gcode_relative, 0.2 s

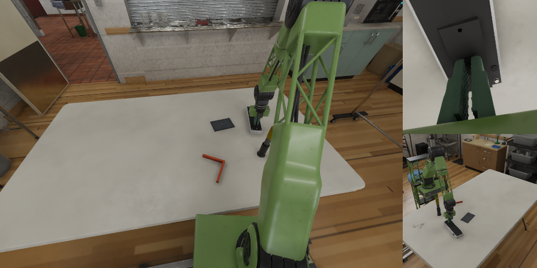R 758 -140 38, -3 -8 -100, -6 -99 8, 7. Base. Head 2 48. Camera 19 197 747, 67 2 -74, 3 -100 0

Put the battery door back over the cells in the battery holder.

G91 G1 X-0.3 Y0.3 Z-1.4 A2.0 B-0.4 C0.0 S0.3
